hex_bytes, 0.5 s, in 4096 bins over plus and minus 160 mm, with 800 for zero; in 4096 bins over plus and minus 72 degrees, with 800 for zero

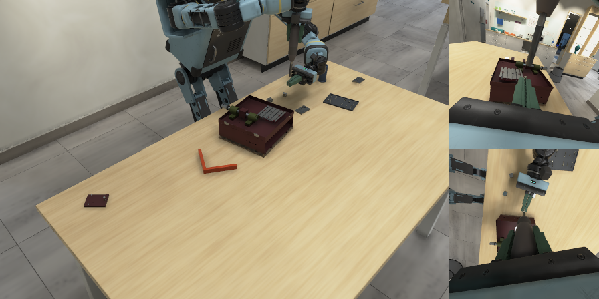R 283 635 1532, 0 100 0, 96 0 -28, 36. L 288 844 1537, -72 8 -69, -69 -1 72, 2. Base. Camera 1768, 0 62 78, 100 0 0

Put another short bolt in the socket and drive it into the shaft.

80B7EF8C2800800800FEE800800800800800800FFF800800800
